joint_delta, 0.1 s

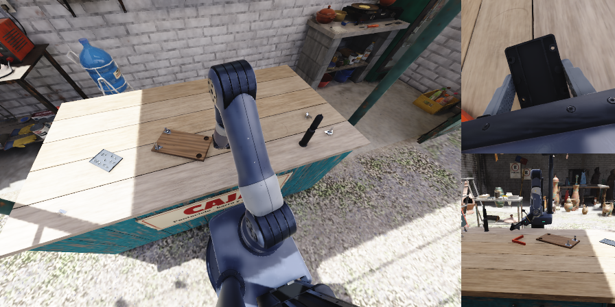R joints -6 50 105 -78 58 -26, 462 -146 825, 13 -83 -55, -99 -13 -4, 66. Torso joints 455. Base. Camera 9 131 1469, 54 -18 -82, -31 -95 0

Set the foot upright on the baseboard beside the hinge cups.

R533441506561434440490 B500500500
